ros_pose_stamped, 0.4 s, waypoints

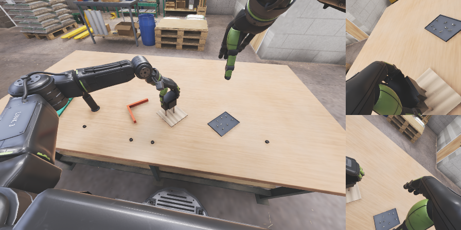R 452 -87 1113, 0 0 -100, 100 0 0, 96, tips 15 -12 123, 21 106 124, 4 106 125, -13 107 122, -28 104 102. L 544 98 864, -1 0 -100, -65 76 1, 72, tips 24 -4 125, 19 -92 125, 3 -90 125, -13 -87 121, -27 -87 109. Base. Head 9 50. Camera 99 12 1288, 63 10 -77, 15 -99 0
right_pose: {position: {x: 0.4525, y: -0.0871, z: 1.1133}, orientation: {x: -0.707, y: -0.707, z: 0.002, w: 0.001}}
right_gripper: {position: 0.0960}
right_thumb: {thumb_x: 0.0149, thumb_y: -0.0119, thumb_z: 0.1231}
right_index: {index_x: 0.0211, index_y: 0.1056, index_z: 0.1242}
right_middle: {middle_x: 0.0039, middle_y: 0.1062, middle_z: 0.1253}
right_ring: {ring_x: -0.0126, ring_y: 0.1067, ring_z: 0.1216}
right_little: {little_x: -0.0282, little_y: 0.1044, little_z: 0.1022}
left_pose: {position: {x: 0.5435, y: 0.0976, z: 0.8635}, orientation: {x: 0.348, y: -0.937, z: -0.002, w: 0.004}}
left_gripper: {position: 0.0718}
left_thumb: {thumb_x: 0.0236, thumb_y: -0.0039, thumb_z: 0.1246}
left_index: {index_x: 0.0188, index_y: -0.0917, index_z: 0.1252}
left_middle: {middle_x: 0.0030, middle_y: -0.0897, middle_z: 0.1253}
left_ring: {ring_x: -0.0126, ring_y: -0.0874, ring_z: 0.1215}
left_little: {little_x: -0.0273, little_y: -0.0870, little_z: 0.1095}
base: {forward: 0.0000, left: 0.0000, turn_left: 0.000}
head: {pan: 0.152, tilt: 0.881}

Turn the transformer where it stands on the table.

right_pose: {position: {x: 0.4525, y: -0.0873, z: 1.1133}, orientation: {x: -0.707, y: -0.707, z: 0.002, w: 0.001}}
left_pose: {position: {x: 0.5454, y: 0.0980, z: 0.8674}, orientation: {x: 0.190, y: -0.982, z: 0.001, w: 0.002}}
left_gripper: {position: 0.0572}
left_thumb: {thumb_x: 0.0080, thumb_y: -0.0479, thumb_z: 0.1156}
left_index: {index_x: 0.0204, index_y: -0.0665, index_z: 0.1238}
left_middle: {middle_x: 0.0050, middle_y: -0.0787, middle_z: 0.1243}
left_ring: {ring_x: -0.0116, ring_y: -0.0825, ring_z: 0.1214}
left_little: {little_x: -0.0275, little_y: -0.0857, little_z: 0.1095}
